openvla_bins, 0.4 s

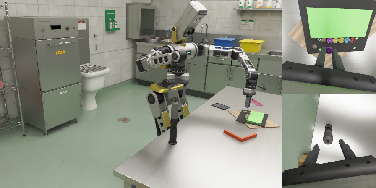R 182 12 1295, -2 95 31, 100 5 -8, 60. L 744 77 1754, -8 97 21, -68 10 -73, 20. Base. Camera 1443, 2 -95 -31

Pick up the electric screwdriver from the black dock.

128 128 128 128 128 128 138 138 144 135 150 94 109 40 128 128 128
